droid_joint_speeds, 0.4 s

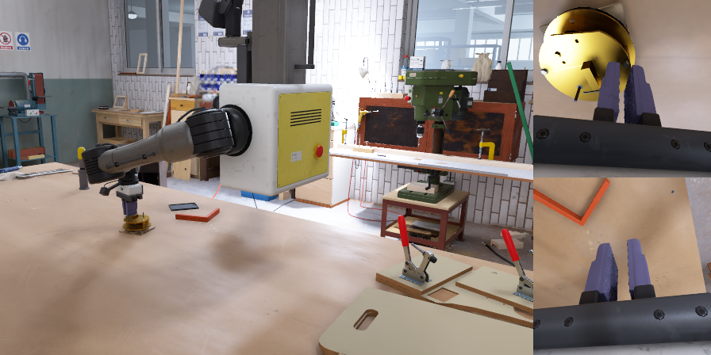R joints 73 58 -64 106 89 -105 66, 489 -331 261, -8 3 -100, -35 -94 0, 14. L joints 72 13 -89 66 76 -81 -46, 606 44 66, 0 0 -100, 98 -18 0, 10. Torso joints 314. Base. Camera -724 1058 557, 57 -79 -22, -81 -59 1

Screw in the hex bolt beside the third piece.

[0.00, 0.00, 0.00, 0.00, 0.00, 0.00, 0.00, 0.85, -0.04, -0.03, 0.11, -0.12, -0.07, -0.04, 1.67, 0.89, -0.001, 0.000, 0.000, 0.000]
